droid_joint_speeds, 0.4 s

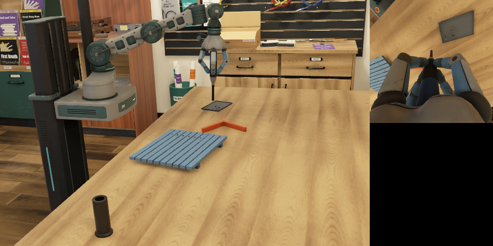R joints -109 100 63 19 -17 101 13, 511 248 971, -4 -6 -100, 98 21 -5, 25, tips 0 -22 155, 20 0 155, 0 21 155, -21 0 155. Torso joints 560. Base. Camera 994 -1666 1400, -30 90 -32, 95 30 -5

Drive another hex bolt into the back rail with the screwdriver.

[-0.15, -0.17, 0.07, 0.06, 0.35, -0.22, 0.90, 0.94, 0.000, 0.000, 0.000, 0.000, 0.000, 0.000, 0.000, 0.000, 0.000, 0.000, 0.000, 0.000, -0.007, 0.000, 0.000, 0.000]
